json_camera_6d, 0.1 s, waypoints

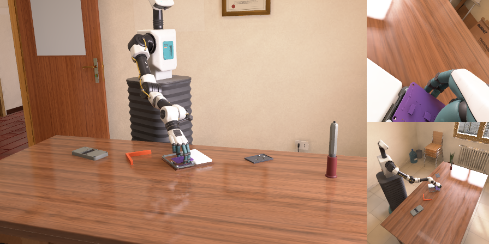R -4 169 1797, 4 98 22, 42 18 -89, 68, tips 15 5 124, 24 87 125, 6 87 125, -10 42 57, -22 41 52. Base. Camera 653, -4 -97 -25
{"arm": {"position": [-0.004, 0.169, 1.797], "rotation": [0.908, -0.125, 0.400, 0.417, 0.181, -0.891], "gripper": 0.068, "thumb": [0.015, 0.005, 0.124], "index": [0.024, 0.087, 0.125], "middle": [0.006, 0.087, 0.125], "ring": [-0.010, 0.042, 0.057], "little": [-0.022, 0.041, 0.052]}, "base": [0.000, 0.000, 0.000]}

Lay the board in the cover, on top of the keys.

{"arm": {"position": [-0.004, 0.175, 1.799], "rotation": [0.908, -0.125, 0.400, 0.417, 0.181, -0.891], "gripper": 0.054, "thumb": [0.015, 0.012, 0.124], "index": [0.023, 0.084, 0.125], "middle": [0.006, 0.083, 0.124], "ring": [-0.011, 0.042, 0.058], "little": [-0.021, 0.040, 0.053]}, "base": [0.000, 0.000, 0.000]}
